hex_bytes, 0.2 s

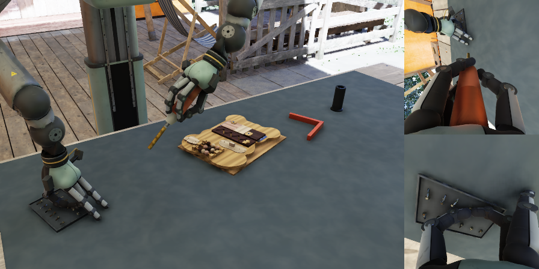R -351 643 733, 4 100 -2, 98 -4 -21, 0, tips 0 -10 126, 23 93 137, 0 6 128, -23 94 137. L -62 412 831, -58 72 -38, 61 69 39, 27, tips 0 17 144, 23 -2 146, 0 -27 146, -23 -3 146. Base. Camera 644, 0 50 87, 100 0 0

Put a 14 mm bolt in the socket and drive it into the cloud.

8008067F5800800800FFF8008008008008008008008008008007F4807800800800800800800E65800800800800800800800800800800800800800802803
